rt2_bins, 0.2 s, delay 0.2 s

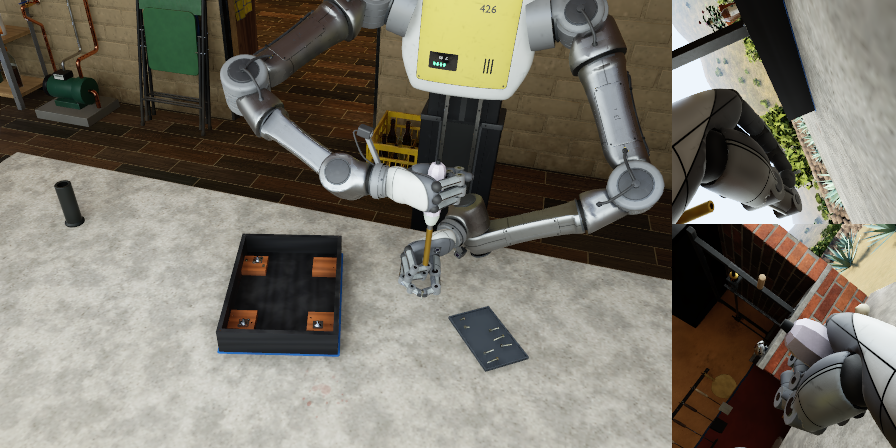R 557 81 337, -59 81 4, 81 59 4, 0, tips 23 66 114, 22 44 69, 6 44 69, -11 40 64. L 607 29 76, 93 25 -26, -27 96 -4, 0, tips 19 -45 122, 20 -57 123, 7 -48 71, -11 -45 62. Base. Camera 1455 127 863, -77 -25 -59, -32 95 0

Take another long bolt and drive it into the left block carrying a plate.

0 128 128 128 128 128 128 255 128 128 128 128 128 128 127 128 128 128 128 128 128 128 128 128 128 128 254 128 128 128 128 128 128 128 128 128 128 128 128 128 128 128
